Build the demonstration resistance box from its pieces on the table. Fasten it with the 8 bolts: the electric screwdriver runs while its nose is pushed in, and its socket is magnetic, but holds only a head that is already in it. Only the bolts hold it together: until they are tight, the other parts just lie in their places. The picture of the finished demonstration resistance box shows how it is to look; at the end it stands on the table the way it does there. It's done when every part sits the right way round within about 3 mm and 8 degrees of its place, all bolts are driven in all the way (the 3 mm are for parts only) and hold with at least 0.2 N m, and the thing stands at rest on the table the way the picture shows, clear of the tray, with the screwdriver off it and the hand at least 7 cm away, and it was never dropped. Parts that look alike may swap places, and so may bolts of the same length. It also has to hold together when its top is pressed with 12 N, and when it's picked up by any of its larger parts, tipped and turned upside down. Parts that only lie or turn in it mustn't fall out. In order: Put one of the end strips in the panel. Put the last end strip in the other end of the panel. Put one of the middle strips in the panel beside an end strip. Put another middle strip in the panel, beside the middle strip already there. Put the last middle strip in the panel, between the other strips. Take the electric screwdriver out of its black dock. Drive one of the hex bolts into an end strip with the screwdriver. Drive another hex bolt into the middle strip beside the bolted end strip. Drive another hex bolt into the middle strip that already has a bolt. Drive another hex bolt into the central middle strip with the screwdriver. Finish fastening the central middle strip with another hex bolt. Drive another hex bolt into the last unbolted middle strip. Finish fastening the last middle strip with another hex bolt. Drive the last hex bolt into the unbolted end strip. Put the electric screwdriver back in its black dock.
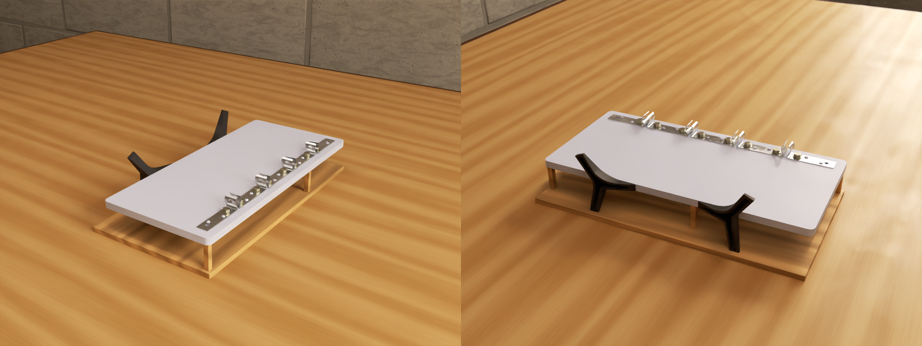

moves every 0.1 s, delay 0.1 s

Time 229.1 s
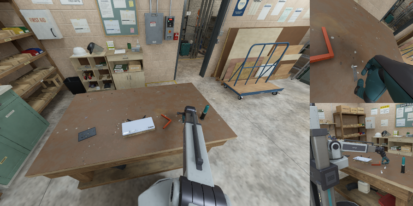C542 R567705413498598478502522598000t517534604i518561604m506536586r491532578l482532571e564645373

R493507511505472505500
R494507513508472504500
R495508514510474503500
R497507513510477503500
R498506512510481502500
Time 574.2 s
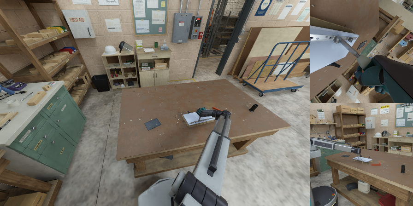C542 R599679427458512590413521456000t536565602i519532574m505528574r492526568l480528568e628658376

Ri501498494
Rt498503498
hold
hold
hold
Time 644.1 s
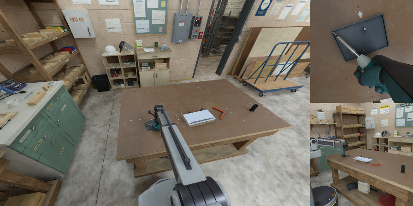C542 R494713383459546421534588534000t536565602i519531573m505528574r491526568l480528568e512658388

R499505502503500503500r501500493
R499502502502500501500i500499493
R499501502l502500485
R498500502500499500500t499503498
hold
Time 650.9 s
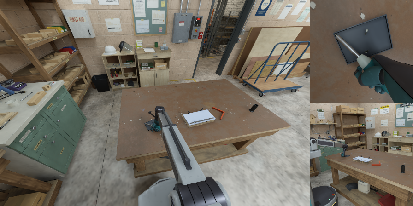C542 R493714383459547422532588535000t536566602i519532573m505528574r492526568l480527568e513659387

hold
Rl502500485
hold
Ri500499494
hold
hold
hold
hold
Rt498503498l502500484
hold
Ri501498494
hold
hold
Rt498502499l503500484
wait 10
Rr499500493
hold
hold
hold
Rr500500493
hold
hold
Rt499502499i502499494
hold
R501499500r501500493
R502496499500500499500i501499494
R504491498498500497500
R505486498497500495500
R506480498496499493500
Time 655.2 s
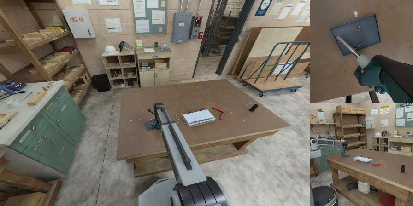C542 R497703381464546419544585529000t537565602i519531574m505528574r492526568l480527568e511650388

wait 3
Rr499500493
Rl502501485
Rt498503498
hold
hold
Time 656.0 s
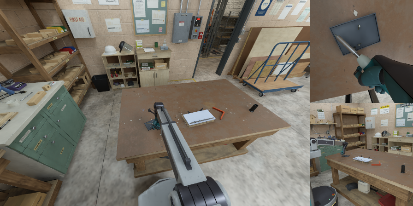C542 R497703381465546418543585529000t536565602i519531574m505528574r492526568l480528568e511650388

Rr500500493
hold
Rt498503499
Rr501500493
hold
Ri501499494
hold
hold
Rl503500484
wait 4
Rr500500492
hold
hold
hold
Rt498503498r499500493
hold
hold
hold
Rl502500485
Rr500500493
hold
hold
hold
Rr501500493
hold
hold
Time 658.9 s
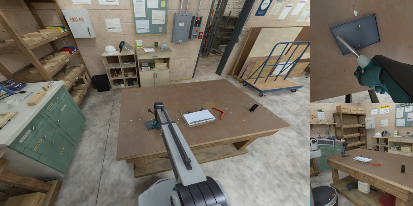C542 R497703381465546418543585529000t536565602i519531574m505528574r492526568l480527568e511650388

Rl503501484
hold
Ri502499494
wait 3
Rr500500493
hold
Ri501500493
hold
hold
Rr499500493
Ri500499494l502500485
hold
hold
Rt497502499
hold
hold
Rr500501493
hold
Ri501498493
R502499501t499502499r501500492
R507497503501499499500
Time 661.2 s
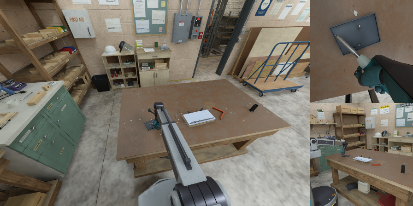C542 R497703381465545418543585529000t535565602i519532573m505528574r491526568l480527568e511650388

R515496506502498497500
R526494510502497494500
R535492513502496491500
R542490515503496489500i502499494l503500484
R546488516503495488500
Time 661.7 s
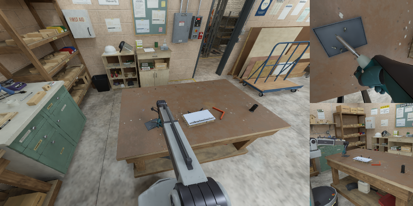C542 R512700387475552418552579534000t536565602i519531573m505528574r492526568l480527568e517646392

R548487516502494488500
R549488515501494487500
R548487513500494487500r500500493
R548486512500494487500
R548486511500494487500
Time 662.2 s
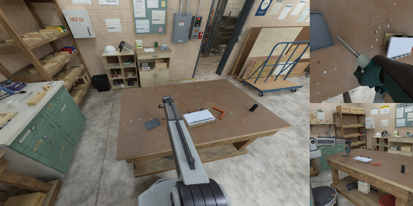C542 R539693394495557418564565541000t536565602i519531574m505528574r492526568l480527568e528641398

R548486510499494487500i501499494
R549486509498495487500
R549486509497495487500
R549486507497495486500r499500493
R549485506496495486500
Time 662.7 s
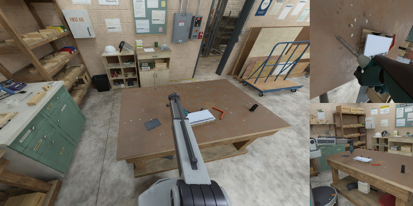C542 R568685399516551416575549544000t536565602i519531574m505528574r491526568l480527568e539640403

R549484505495495486500i500499493
R549484505494495486500t498503499
R549484504494496486500l502500485
R549484503493496486500r500500493
R550485502492496486500
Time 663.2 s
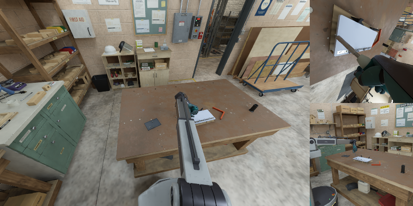C542 R592676401531537412582536544000t536565602i519532573m505528574r491526568l480527568e553641407

R549486501491496485500
R546487500491497485500
R542489499491498486500t498503498
R532495500493498489500r501500493
R522500500495498493500
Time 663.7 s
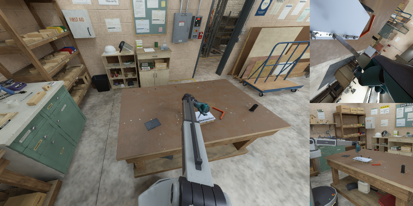C542 R615670401540515410588522543000t536565602i519532573m505528574r492526568l480527568e567649410

R511503500497499496500i501498494
R504504500
hold
Rl503501484
hold
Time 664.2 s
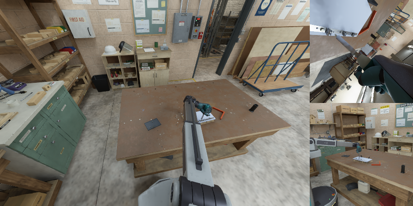C542 R618671401542510410588520543000t536565602i519531574m505528574r492526568l480528568e569652410

Rr500500493
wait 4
Rr499500493
Ri501499493
Rl502500485
hold
hold
Rt499503499
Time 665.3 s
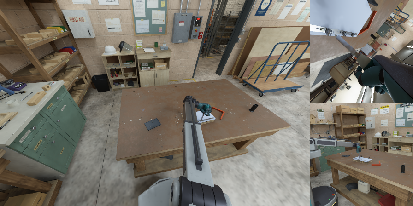C542 R618671401542510410588520543000t536565602i520531574m505528574r492526568l480527568e569652410

Rr500500493
hold
hold
hold
Rt498503498i502499494r501500493
hold
hold
hold
Ri501499494
Rt498503498
hold
Rr500500493
hold
Ri500499494
hold
Rr499500493
hold
hold
Rt498502499
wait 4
Rr500501493
R500501500l503501484
R500503500
R500505501
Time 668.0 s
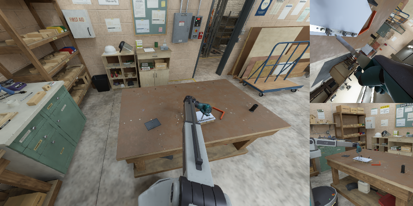C542 R618672401542510410588520543000t536565601i519531574m505528574r491526568l480528568e569653410

R501507501r501500492
R501508501
R500507500
R499505500
R499503500i501500494
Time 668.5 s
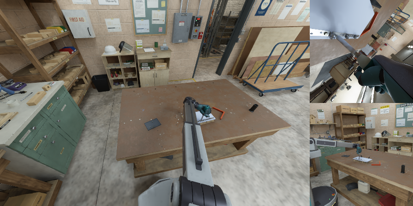C542 R619676401542510410588520543000t536565601i519531574m505528574r492526568l480528568e569656410

Rt498503499r500500493
hold
Rl502500485
hold
Ri501499494
hold
Rr499500493
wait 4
Ri501498494
R501501500r500500493
R501504500t498502499
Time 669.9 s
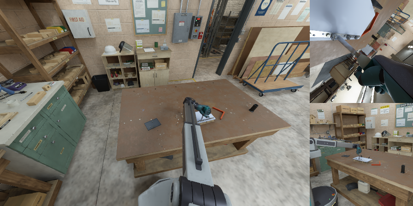C542 R619676401542510410588520543000t536565602i519531574m505528574r491526568l480527568e569657410

R500506500
R500506500
R500506500
Rr501500493
hold
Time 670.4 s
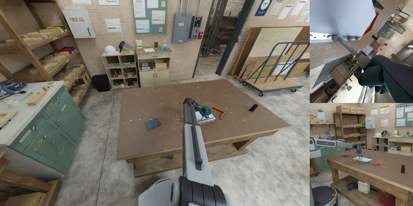C542 R619678401542512410588520543000t536565602i519531574m505528574r491526568l480527568e569658410

hold
R500504501498500500500
hold
Rt498503498
hold
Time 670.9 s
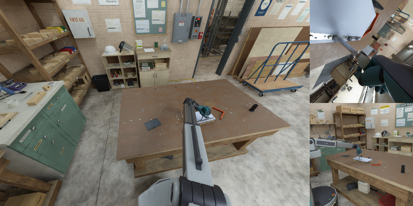C542 R619678401542512410588520543000t536565602i519531574m505528574r492526568l480527568e569658410

hold
hold
Ri501499493
hold
R500504501t498503499
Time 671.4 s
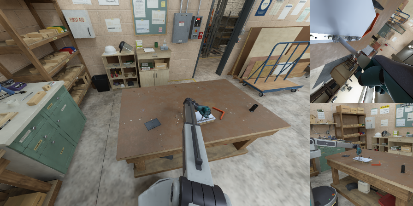C542 R619678401542512410588520543000t536565602i519531574m505528574r492526568l480527568e569658410

hold
hold
hold
Rt498504498
Rr500500492
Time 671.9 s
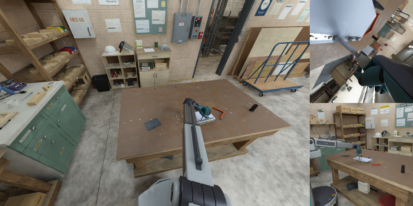C542 R619679401542512410588521543000t536565602i519531574m505528574r492526568l480527568e569658410

hold
R500504501
hold
hold
hold
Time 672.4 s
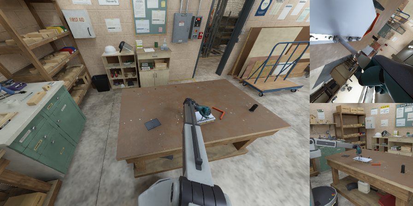C542 R619679401542512410588521543000t536565602i519531574m505528574r492526568l480527568e569658410

Ri501500493
hold
hold
hold
Rl503501484
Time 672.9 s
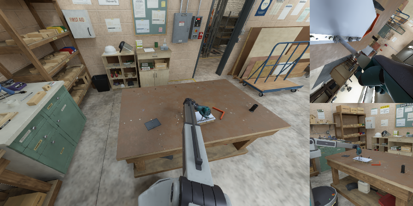C542 R619679401542512410588521544000t536565602i519532574m505528574r492526568l480527568e569658410

hold
hold
hold
Ri502499493
hold
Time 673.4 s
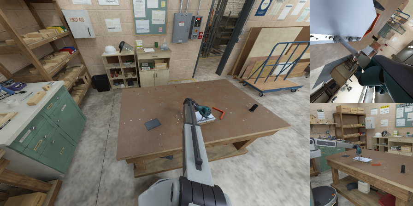C542 R619679401542512410588521543000t536565602i519532574m505528574r492526568l480527568e569658410

Rt499503498
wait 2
Rr500501493
Ri501498493
R500502501
R499491501
R499478502
R499475502i500499493
